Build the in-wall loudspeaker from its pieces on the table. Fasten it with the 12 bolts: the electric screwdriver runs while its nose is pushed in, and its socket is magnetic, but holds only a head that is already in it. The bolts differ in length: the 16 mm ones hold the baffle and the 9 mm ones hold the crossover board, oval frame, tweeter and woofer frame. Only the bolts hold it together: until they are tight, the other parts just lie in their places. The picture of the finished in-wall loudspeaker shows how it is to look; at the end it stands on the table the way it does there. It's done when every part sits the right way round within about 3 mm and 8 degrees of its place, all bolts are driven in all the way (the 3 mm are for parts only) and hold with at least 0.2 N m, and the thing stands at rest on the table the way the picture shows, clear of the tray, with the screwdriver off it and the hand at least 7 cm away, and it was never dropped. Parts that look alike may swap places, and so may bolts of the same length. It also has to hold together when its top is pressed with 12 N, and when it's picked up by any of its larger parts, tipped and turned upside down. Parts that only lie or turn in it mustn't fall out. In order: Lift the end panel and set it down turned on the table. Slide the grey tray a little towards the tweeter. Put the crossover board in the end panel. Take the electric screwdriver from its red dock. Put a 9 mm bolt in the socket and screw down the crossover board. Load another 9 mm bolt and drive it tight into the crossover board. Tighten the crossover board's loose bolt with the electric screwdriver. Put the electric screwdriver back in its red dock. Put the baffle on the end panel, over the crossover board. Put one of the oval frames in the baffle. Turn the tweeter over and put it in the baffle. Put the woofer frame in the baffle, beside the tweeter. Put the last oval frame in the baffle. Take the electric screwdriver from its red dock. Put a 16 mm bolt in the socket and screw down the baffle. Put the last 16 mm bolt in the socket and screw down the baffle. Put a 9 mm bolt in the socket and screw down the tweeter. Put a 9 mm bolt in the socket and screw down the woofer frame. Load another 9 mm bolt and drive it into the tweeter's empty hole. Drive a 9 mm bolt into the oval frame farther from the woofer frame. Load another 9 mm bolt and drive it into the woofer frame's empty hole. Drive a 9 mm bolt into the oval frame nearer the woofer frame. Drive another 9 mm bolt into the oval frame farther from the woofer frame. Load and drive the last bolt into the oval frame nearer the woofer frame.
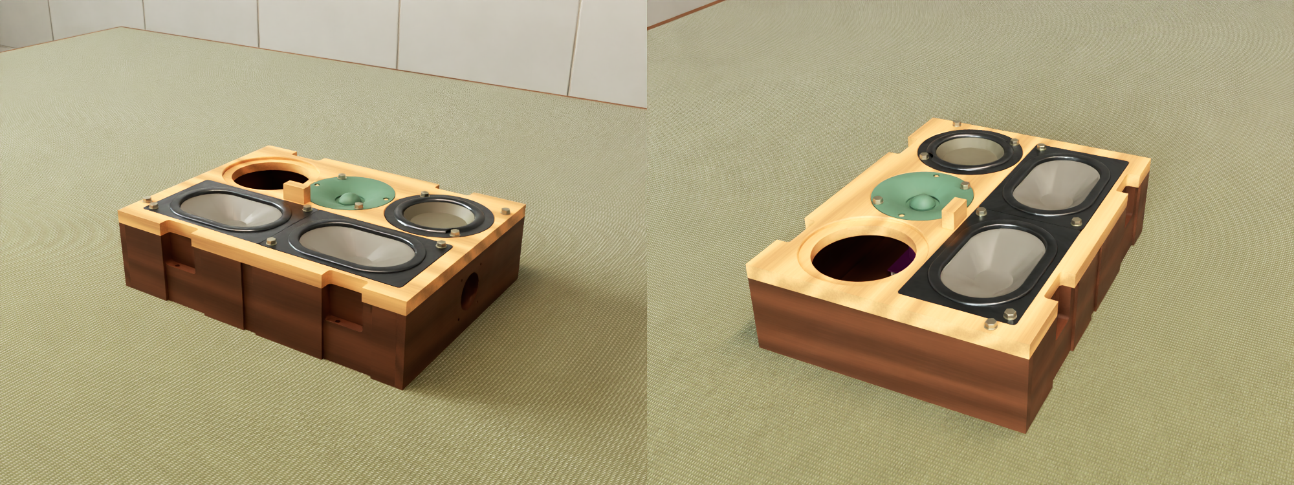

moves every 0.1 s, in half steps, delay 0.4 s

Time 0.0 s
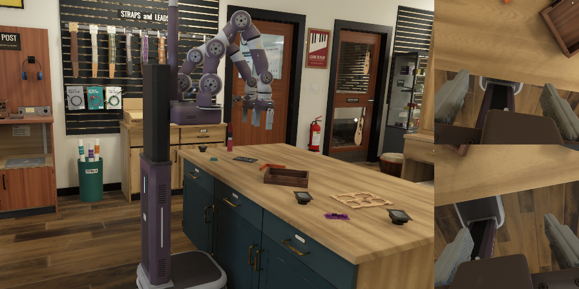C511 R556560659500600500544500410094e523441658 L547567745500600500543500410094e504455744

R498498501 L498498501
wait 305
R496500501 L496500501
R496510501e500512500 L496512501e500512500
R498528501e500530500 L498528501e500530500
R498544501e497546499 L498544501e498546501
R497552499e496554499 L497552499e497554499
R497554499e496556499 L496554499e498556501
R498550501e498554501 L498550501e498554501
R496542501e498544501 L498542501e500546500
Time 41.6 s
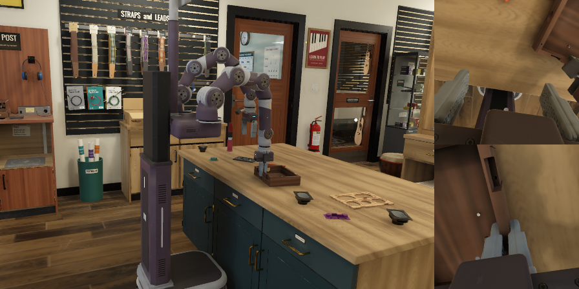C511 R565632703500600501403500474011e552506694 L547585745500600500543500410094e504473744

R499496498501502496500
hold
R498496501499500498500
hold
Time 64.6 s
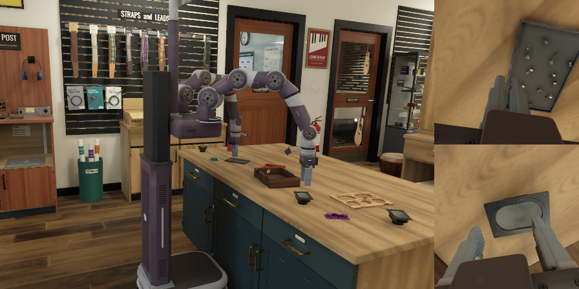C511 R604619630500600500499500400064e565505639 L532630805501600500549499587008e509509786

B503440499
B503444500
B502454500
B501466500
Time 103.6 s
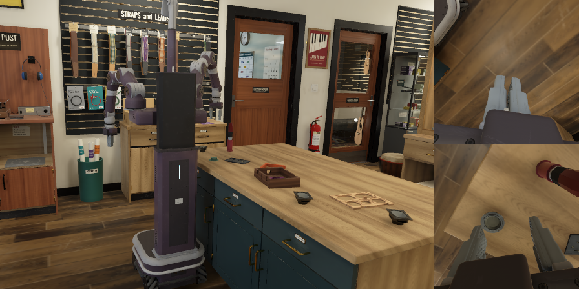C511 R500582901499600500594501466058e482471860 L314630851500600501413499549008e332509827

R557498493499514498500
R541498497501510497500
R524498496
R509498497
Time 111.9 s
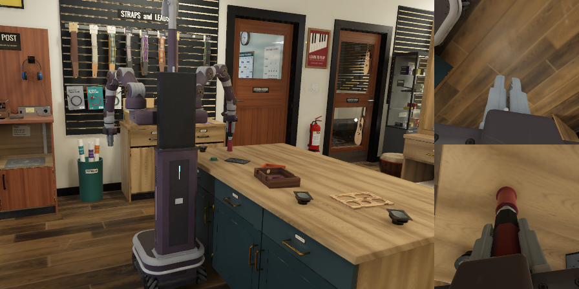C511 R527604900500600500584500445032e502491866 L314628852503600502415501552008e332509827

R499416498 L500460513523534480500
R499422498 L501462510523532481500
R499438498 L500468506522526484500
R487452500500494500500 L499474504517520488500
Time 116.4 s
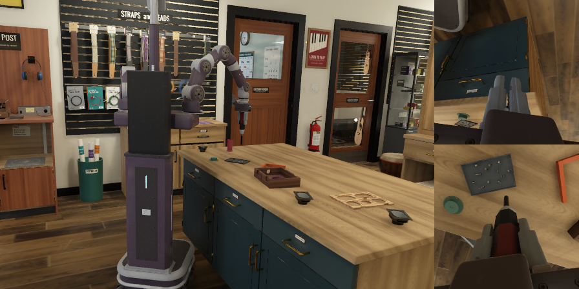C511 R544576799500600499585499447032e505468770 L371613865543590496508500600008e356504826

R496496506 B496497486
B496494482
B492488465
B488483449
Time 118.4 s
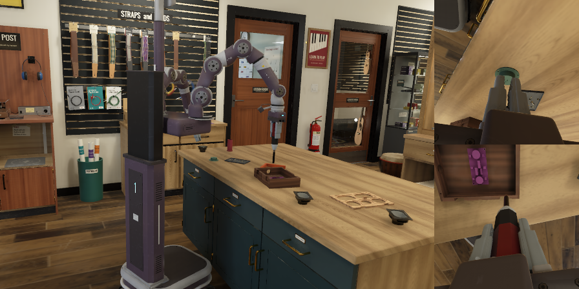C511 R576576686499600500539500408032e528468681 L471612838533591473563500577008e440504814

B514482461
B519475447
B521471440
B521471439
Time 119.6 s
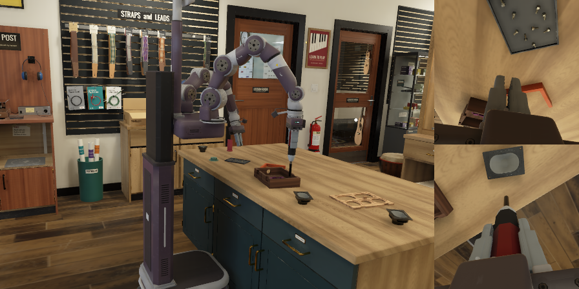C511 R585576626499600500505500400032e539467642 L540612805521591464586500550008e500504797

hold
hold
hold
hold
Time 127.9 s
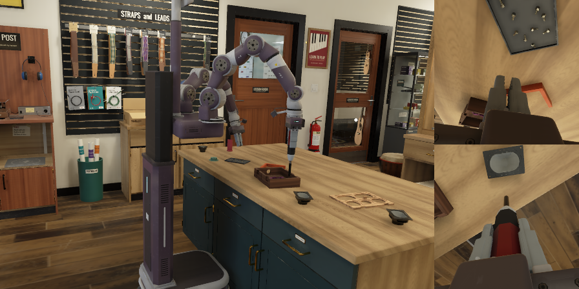C511 R585576627500600500505500400032e540468642 L540612806522590463586500550008e500504797

R484492596500472500500 L503574497507532502500
R482490601502468499500 L502568495508530504500
R479490605503466501500 L500556494507524502500
R478490603503464501500 L501540496506518500500
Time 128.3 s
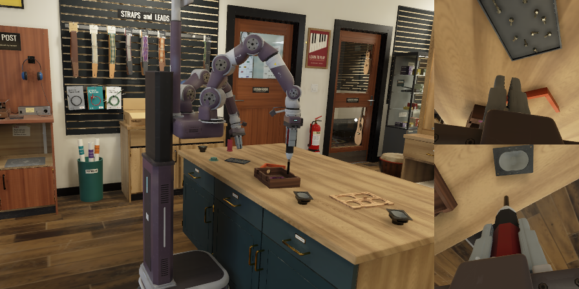C511 R584575635500600500512500401032e539466647 L540618806518591464591499542008e503510797

R481490604502464499500 L499522498504510499500
R481490604502464499500 L499508498502504499500
R481490606503464501500
R481490606503464501500
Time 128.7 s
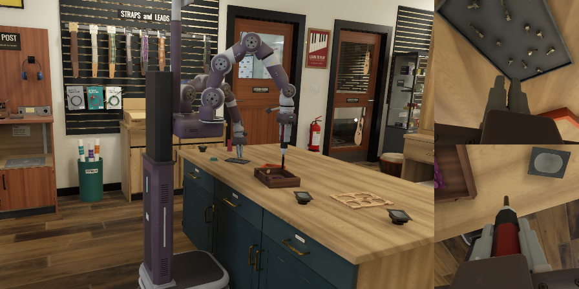C511 R581574655500600499534499406032e536464657 L541633805508593465597500523008e507523796

R481488606502464499500
R481488604502464499500
R481488606502466499500
R481490606503468501500
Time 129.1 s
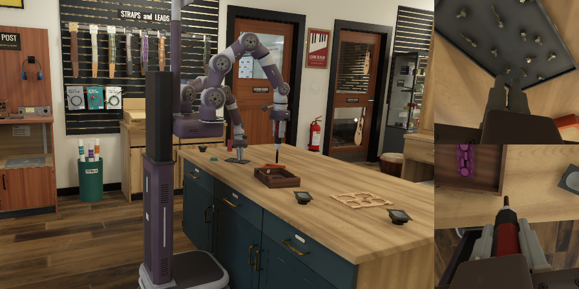C511 R578573677500600499557499418032e533463667 L541636805507594466598500518008e508526796

R483492605503470501500
R483492599502472499500
R485490587502476499500
R487490574502480499500
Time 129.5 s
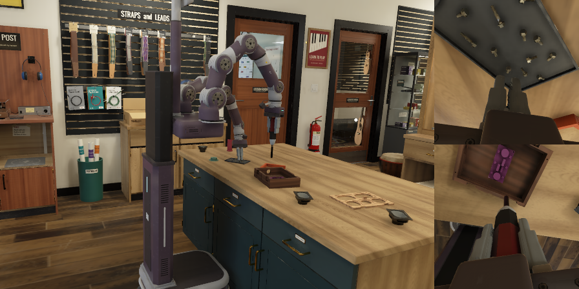C511 R575572696500600499574499432032e531463677 L541636805507594466598500518008e508526796

R491492554503486501500
R494492538502490499500
R497494522500494500500
hold
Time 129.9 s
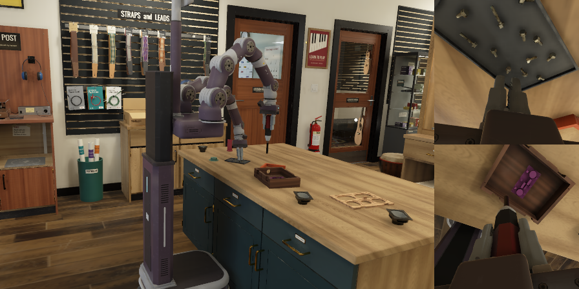C511 R571570720500600499587499451032e531466687 L541636805507594466598500518008e508526796

hold
hold
hold
hold
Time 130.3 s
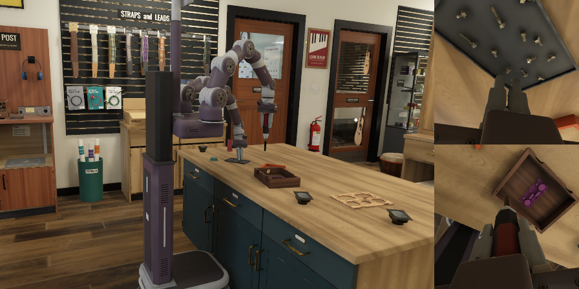C511 R570570729500600499591499458032e530468692 L541636805507594466598500518008e508526796

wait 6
L499502496
L497506497501502502500
L497508497
L499508498
L499506498
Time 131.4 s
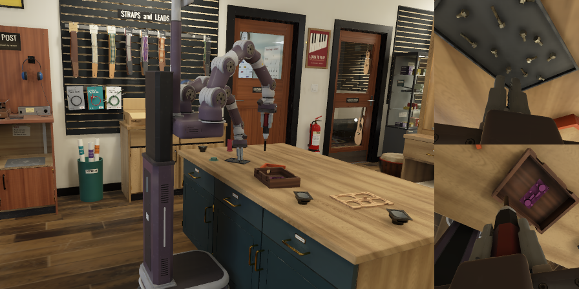C511 R570570729500600499591500458032e531468692 L541636805507594466598500518008e508526796

L499504498
hold
hold
L497498499
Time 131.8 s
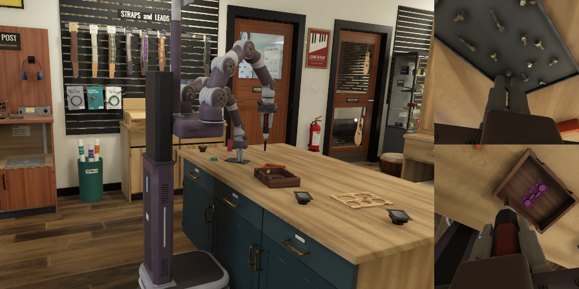C511 R570570729500600499591500458032e531468692 L541638805505594466599501517008e508528796

hold
hold
L499498498500500500497
hold
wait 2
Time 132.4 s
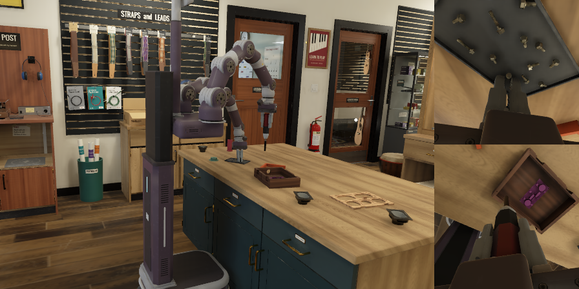C511 R570570729500600499591500458032e531468692 L541639805506594466599500517008e508528796

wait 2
L499496498
L499494498
L499490498
L499486498
L497484499
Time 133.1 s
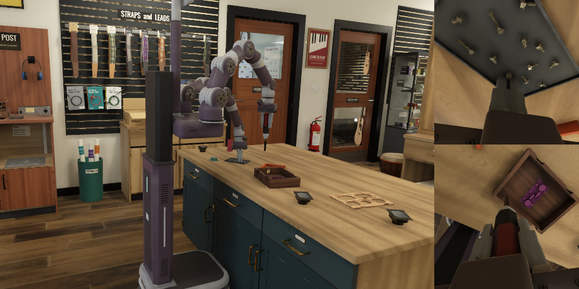C511 R570570729500600499591500458032e531468692 L541639805505594466599500517002e508529796

L497486497
L499488496
hold
hold
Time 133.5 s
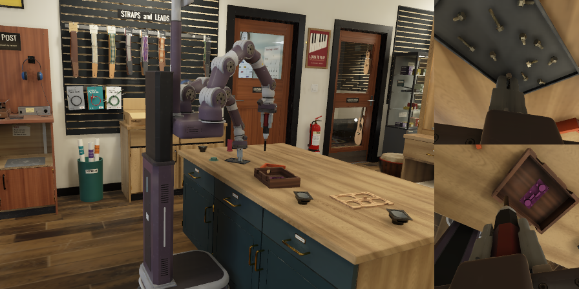C511 R570570729500600499591500458032e531468692 L541637805506594466599500517002e508527796

hold
hold
L497498499
hold
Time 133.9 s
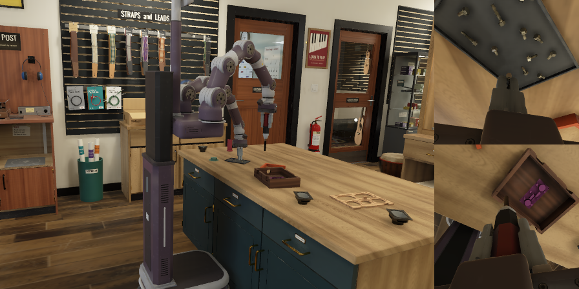C511 R570570729500600499591500458032e531468692 L541636805505594466599500517002e508525796

R498496501 L500496494504504499500
R499500504501496502500 L503490484511516496500
R503502508501492504500 L505484473519530494500
R503504508501492504500 L509480463525542493500
R503502508501494504500 L511476458530548494500
R501502508501494504500 L512474456532552493500
R501502508501494504500 L514474455531554492500
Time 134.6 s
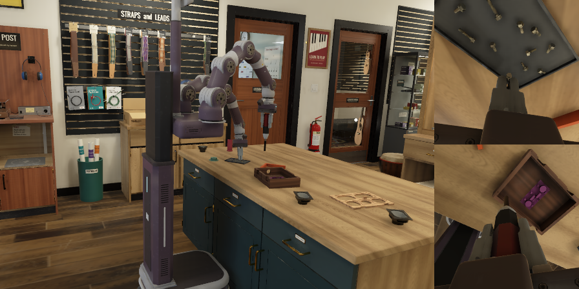C511 R570570730499600499592501460032e531469693 L542635803505595471600498510002e509523794

R500504506501494502500 L517474452533556491500
R499504504 L520476447531556485500
R498502501 L524480439526552476500
R497500499 L527482430521548469500
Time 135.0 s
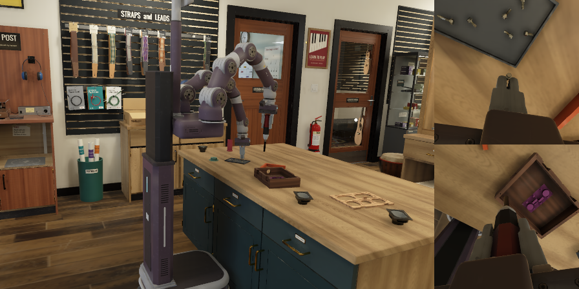C511 R571571733496600500593504464032e533471694 L544630795503599490596494474002e514513784

R497500499 L529480425520548466500
L529480423521548463500
R499498498 L530480422521548463500e505500447
R499498498 L532480421522548461500
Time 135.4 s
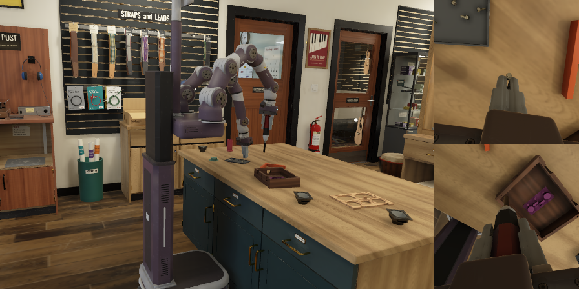C511 R571573734495600500594504466032e534472696 L549626783517598508578491438002e516505770

L532480421522546459500
R497500499 L530482422522544459500
L531478424522542459500
R497498499 L527480430521538461500
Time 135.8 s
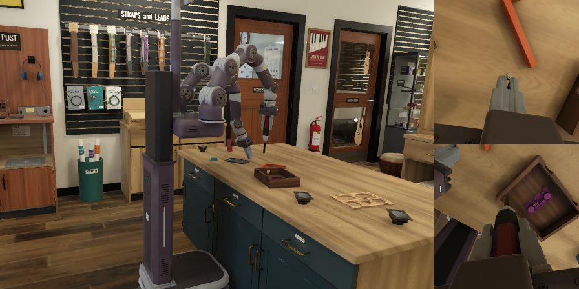C511 R571573733495600500594504466032e534472696 L556622767545589511548486413002e515503758

L522482440516532467500
L517486452514524474500
L512490466510516480500
L506494479506510485500
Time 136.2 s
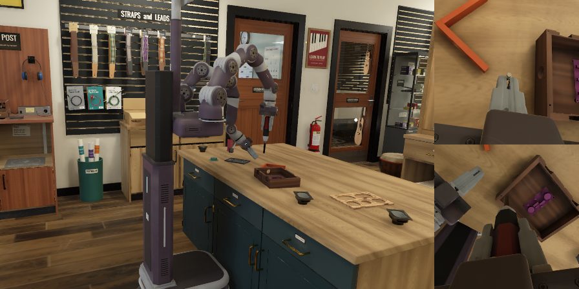C511 R571574733495600500594504466032e535472696 L562618750571570505515492401002e515507748

L501496489
hold
hold
hold
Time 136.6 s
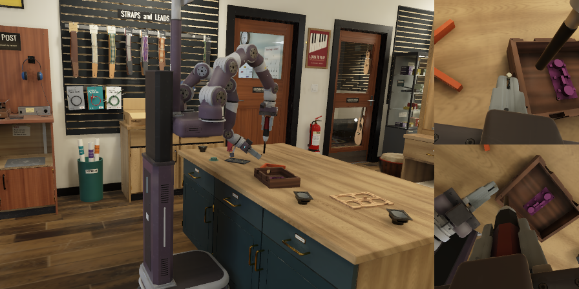C511 R571574733495600500594504466032e535472697 L566616741582557498499499400002e515513742

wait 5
L500498500502500499500
hold
L497498499
hold
hold
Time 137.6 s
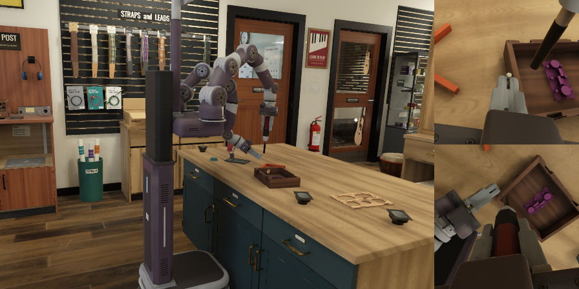C511 R571574733495600500594504466032e535472696 L566615740583556498498500400002e515514741

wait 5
R498496501501498502500
R497498503500490500500
R493498511501480497500
R487500517501472496500
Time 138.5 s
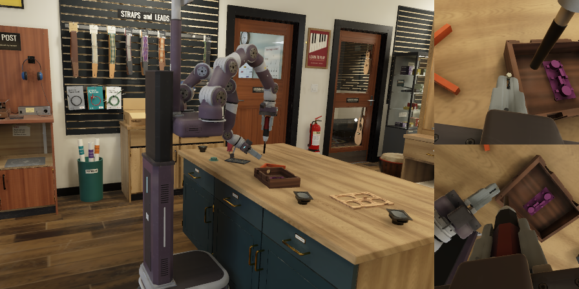C511 R571574733495600500594504466032e535472696 L566615740583555498498500400002e515514741

R486500522501466496500
R486502522499464498500
R487502519499466498500
R488502515499474498500
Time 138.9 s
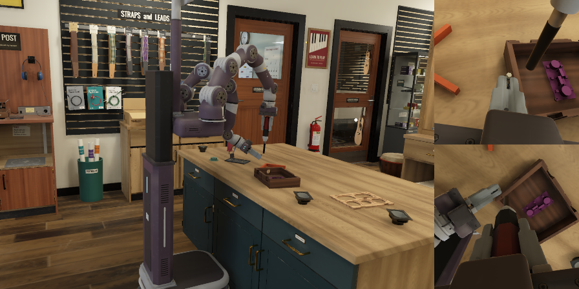C511 R570574735496600500597504476032e535473697 L566615740583555498498500400002e515514741

R491500510501484497500
R495500504502492499500
R498500501500496500500
hold
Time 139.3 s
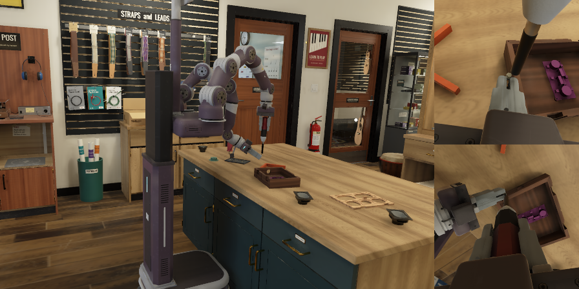C511 R568576739498600498600502500032e533474700 L566615740583555498498500400002e515514741

R497498499
hold
hold
hold
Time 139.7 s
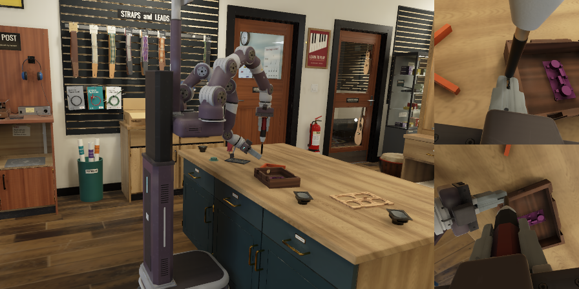C511 R568577740499600498600502506032e533474701 L566615740583555498498500400002e515514741

hold
hold
hold
hold
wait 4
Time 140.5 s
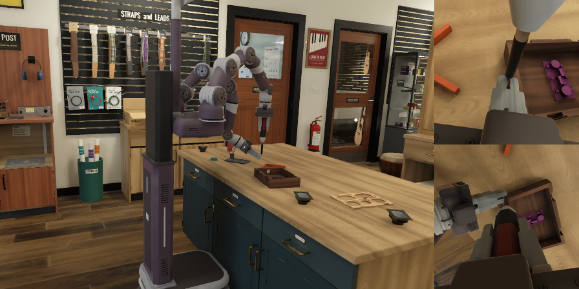C511 R567577740499600498600502506032e533475701 L566615740583555498498500400002e515514741

R498498501
R498500501500502500500
R500500500
R499500498
R497502499
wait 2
R497500499
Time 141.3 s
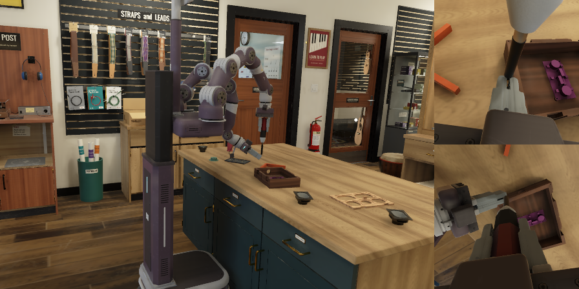C511 R568577741498600498600502505032e533475702 L566616740583555498498500400002e515514741

hold
hold
hold
hold
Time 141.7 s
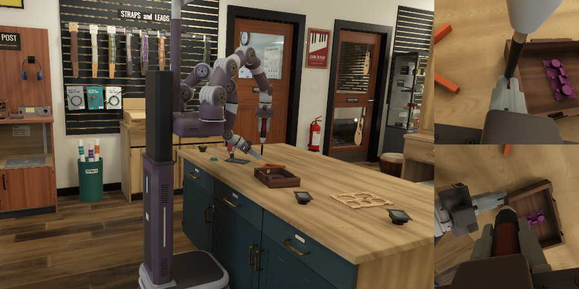C511 R568578741499600498600502505032e533475702 L566616740583556498498500400002e515514741

R497498497
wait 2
R497496499
R497494499500500500500
hold
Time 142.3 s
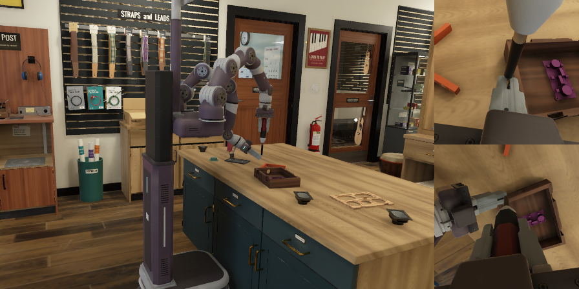C511 R568578741499600498600501505032e533475702 L566616740583556498497500400002e515514741

hold
L497500499500500500509
R500496500
hold
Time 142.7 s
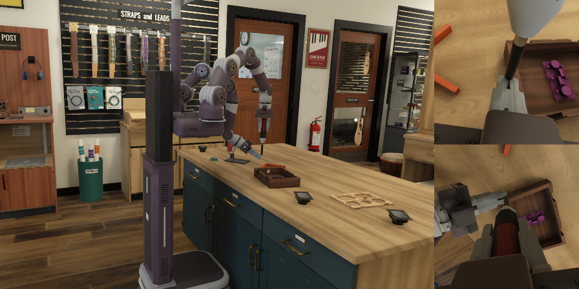C511 R568578740499600499600501505032e533475701 L566615740583555498497500400002e515514741

hold
hold
hold
hold
R497496499
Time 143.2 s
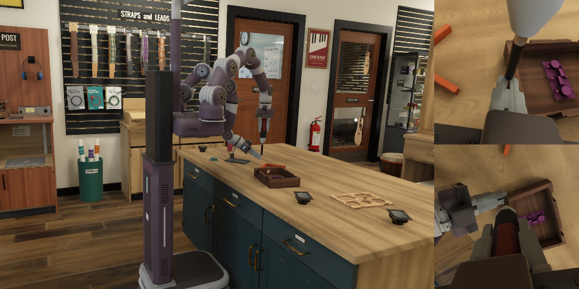C511 R568578740498600498600502505032e533475702 L566615740583555498497500400002e515514741

hold
hold
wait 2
R499494496 L496496499
R499492485500502500500 L491492499
